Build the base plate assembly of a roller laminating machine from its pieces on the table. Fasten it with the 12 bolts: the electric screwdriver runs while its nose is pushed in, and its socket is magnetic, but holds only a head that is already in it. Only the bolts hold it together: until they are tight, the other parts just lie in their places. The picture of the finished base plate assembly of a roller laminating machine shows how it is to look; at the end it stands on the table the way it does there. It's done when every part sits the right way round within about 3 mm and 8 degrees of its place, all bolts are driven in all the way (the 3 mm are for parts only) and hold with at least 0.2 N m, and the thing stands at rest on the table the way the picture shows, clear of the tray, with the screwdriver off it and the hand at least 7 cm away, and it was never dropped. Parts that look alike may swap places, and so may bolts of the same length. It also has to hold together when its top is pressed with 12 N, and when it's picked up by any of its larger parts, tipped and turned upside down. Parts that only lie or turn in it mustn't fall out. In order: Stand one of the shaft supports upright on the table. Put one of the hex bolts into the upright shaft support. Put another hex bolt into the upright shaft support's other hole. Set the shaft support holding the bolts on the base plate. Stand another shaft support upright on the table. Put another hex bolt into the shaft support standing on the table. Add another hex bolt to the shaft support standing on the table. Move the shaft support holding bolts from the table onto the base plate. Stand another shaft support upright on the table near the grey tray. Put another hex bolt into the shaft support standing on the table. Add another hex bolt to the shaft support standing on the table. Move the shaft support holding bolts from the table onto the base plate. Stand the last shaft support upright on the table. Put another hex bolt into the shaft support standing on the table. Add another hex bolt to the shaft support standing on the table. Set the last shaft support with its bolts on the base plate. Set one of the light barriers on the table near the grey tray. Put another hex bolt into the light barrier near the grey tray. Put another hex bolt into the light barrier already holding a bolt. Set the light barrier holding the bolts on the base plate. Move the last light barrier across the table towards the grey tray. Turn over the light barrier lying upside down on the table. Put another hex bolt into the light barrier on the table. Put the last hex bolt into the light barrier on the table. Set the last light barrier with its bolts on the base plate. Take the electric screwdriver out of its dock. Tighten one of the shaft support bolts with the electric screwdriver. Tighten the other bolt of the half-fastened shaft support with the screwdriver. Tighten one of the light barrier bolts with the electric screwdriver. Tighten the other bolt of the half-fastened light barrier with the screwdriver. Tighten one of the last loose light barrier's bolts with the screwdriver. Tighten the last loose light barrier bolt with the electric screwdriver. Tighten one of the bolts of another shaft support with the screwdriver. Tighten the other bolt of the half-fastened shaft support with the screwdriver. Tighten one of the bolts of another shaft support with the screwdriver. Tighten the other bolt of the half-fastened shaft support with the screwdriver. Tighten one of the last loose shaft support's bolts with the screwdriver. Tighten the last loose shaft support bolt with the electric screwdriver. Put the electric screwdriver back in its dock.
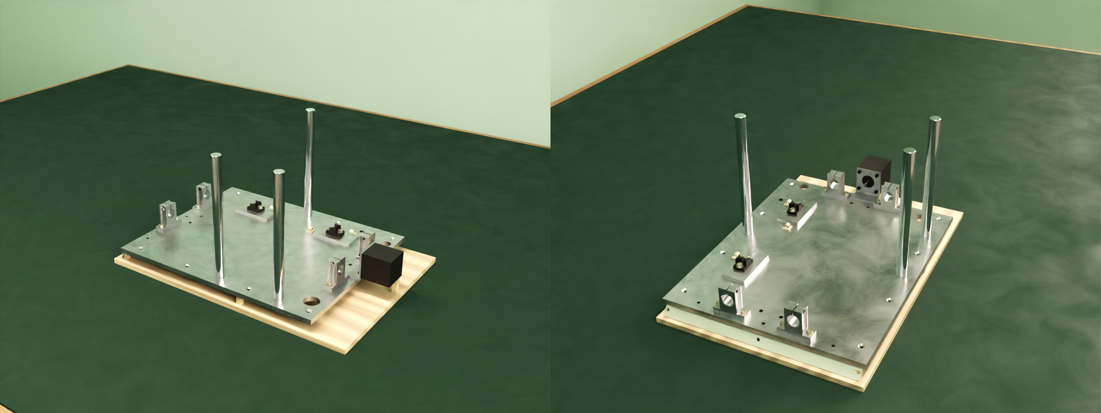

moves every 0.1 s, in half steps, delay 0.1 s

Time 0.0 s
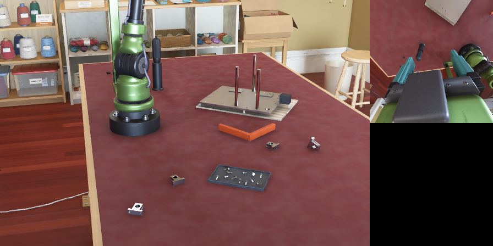C522 R501564715500600500521499402094e468527647

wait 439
R500500500500500500460
R504502493500500500460
R508506484500502500460
R517512467500504500500
R525520451501506498460
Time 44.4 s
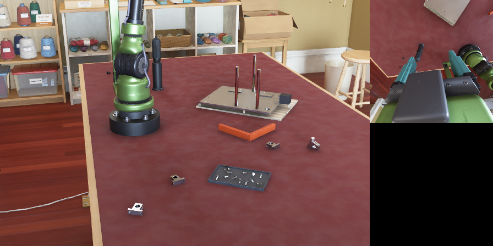C522 R503566710501600500520500402064e467526644

R538530438500512497466
R548536428499516494500
R557542427499518494500
R562546430499520494500
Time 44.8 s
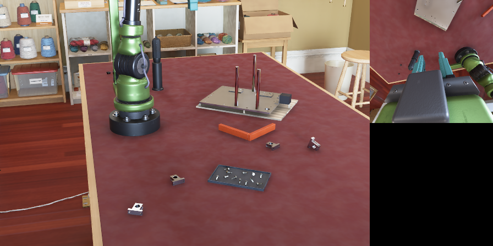C522 R512573697504600500510499400037e463525635

R566548432499522494500
R563544432499522494500
R560542430499520494500
R558542426499518494500
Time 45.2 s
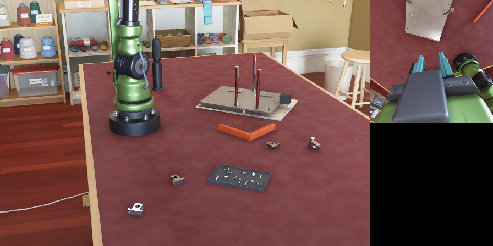C522 R527584680508600499492499400037e462525632

R553542422499518494500
R549544418498518496500
R543546416498518496500
R537548417498518496500
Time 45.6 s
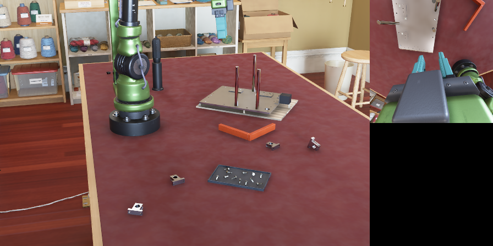C522 R537593662510599497479499402037e462525630

R531546414499520494500
R530546413499520494500
R525546412498518496500
R519548410497518495500
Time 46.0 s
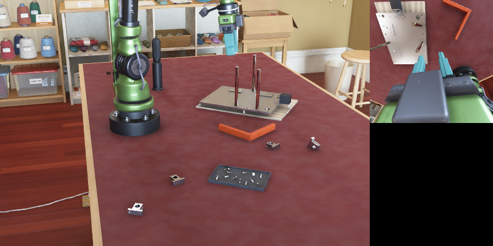C522 R543604644513599495466499406037e463525629

R515550409497520495500
R513552408497520495500
R514554410498520496500
R517554413498520496500
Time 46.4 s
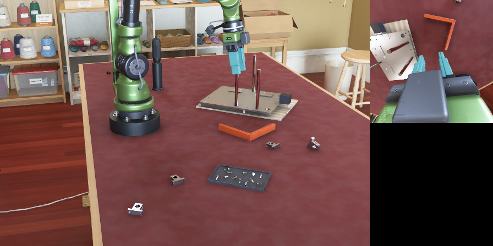C522 R546615624515598491452499412037e466525630

R521552417497520495500
R526554421497520495500
R531556424497520495500
R535556423497518495500
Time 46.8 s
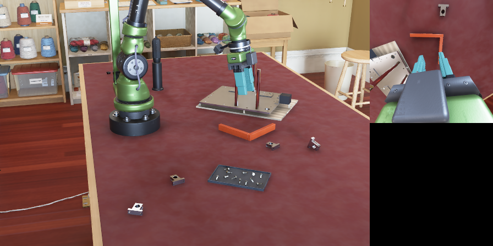C522 R551625610516598487441499419037e478527633

R538556422495518496500
R536558424495518496500
R533554431498516496500e573534495
R530546442498514496500
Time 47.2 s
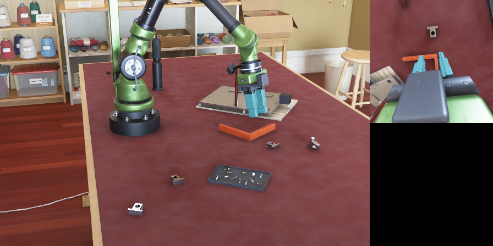C522 R559639592517597483430499428037e495534632

R523534456497512497500
R516526471
R507514485500504497500
R504504495
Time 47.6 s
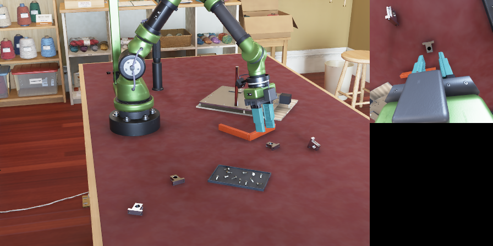C522 R562644586517597481427500432037e502538630

R500500500500500500500
hold
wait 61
R503502500497500497494
R503508500491500492500
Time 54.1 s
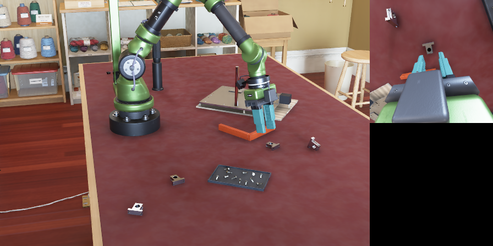C522 R562644586518596480427499432037e502538631

R506514499484500485500
R507522498475500477504
R510526498470500473500
R511526496470500473500
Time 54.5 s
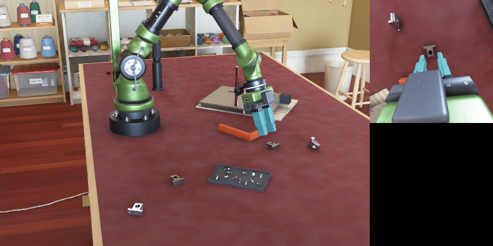C522 R563647586529590468427499432031e504539638

R511524493473498476500
R509520492483498483500
R509516492490500490500
R507512495
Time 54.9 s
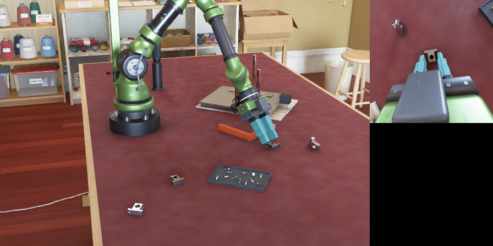C522 R565652585542578455427500431031e509545644

R505506497497500497500
R503502497
R500500500500500500478
hold
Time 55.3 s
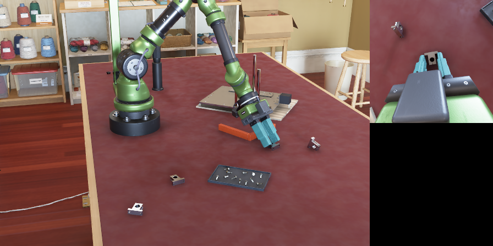C522 R566653584544577453427500432031e510546645

R500500500
hold
hold
hold
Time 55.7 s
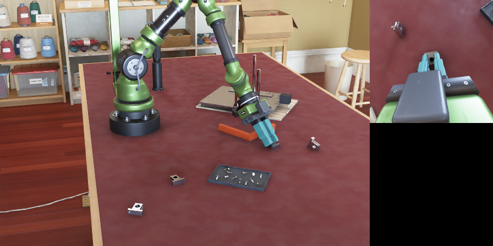C522 R566653584544577453427500432017e510546645

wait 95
R500498500
R500492500
R499484502
R496478502503498503500
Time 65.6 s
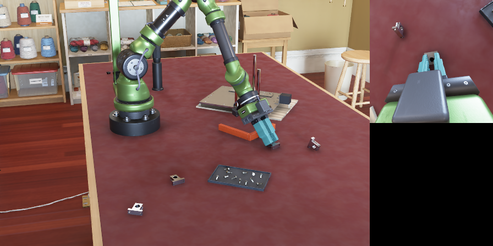C522 R566651585544577454427500431017e509545645

R486474501510498510500
R474472500516498518500
R462476502524498527500
R449482502532496539500
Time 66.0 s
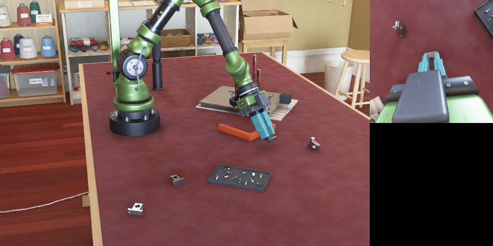C522 R559646585531589466429498430017e501538638

R440488500539494544500
R435492501542494547500
R431496503543494548500
R429500504545494549500
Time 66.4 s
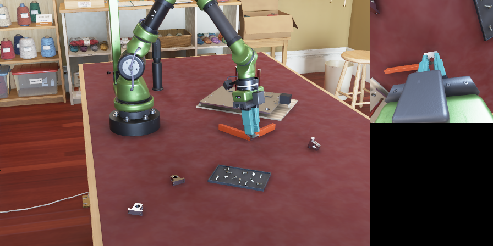C522 R547644585503600491432495427017e499536625

R429506504545494549500
R429508504545492549500
R431510506545494549500
R432510504544494551500
